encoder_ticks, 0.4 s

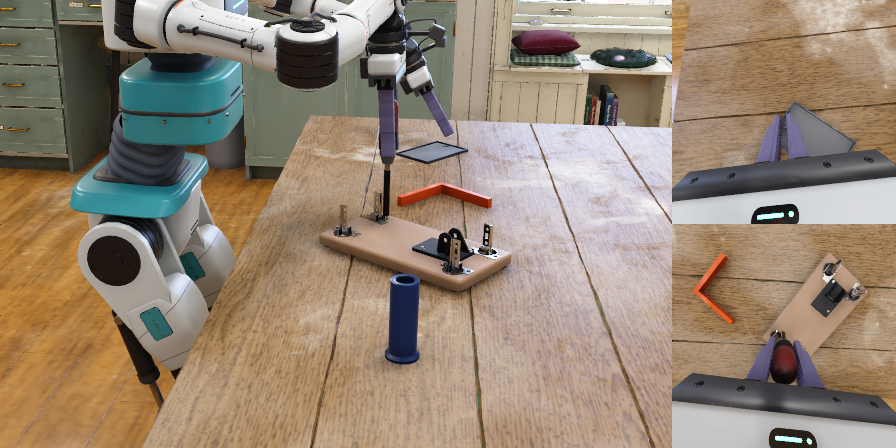R joints 83 31 -78 108 -97 100 80, 433 -107 168, 6 -1 -100, -10 -100 1, 33. L joints 46 72 -61 93 -117 50 -152, 548 463 46, 50 2 -87, 6 -100 1, 11. Torso joints 344. Base. Camera 485 -1640 619, -9 93 -36, 100 10 1
2988,2403,1160,3273,941,3181,2963,33,2570,2872,1359,3107,719,2618,322,11,344,0,0,2048

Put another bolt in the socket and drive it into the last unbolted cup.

2987,2406,1161,3280,942,3181,2966,0,2570,2873,1359,3107,719,2617,322,11,344,0,0,2048
